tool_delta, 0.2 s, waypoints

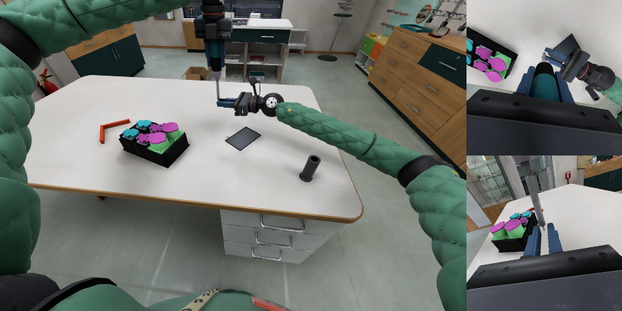R -51 354 645, -95 11 29, 29 0 96, 14. L -60 203 647, -1 100 0, 99 1 -12, 36. Base. Camera 526, 0 72 70, 100 0 0

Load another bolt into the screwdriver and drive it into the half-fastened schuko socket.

R500499500500499500497 L500500499500500500494 B500500500
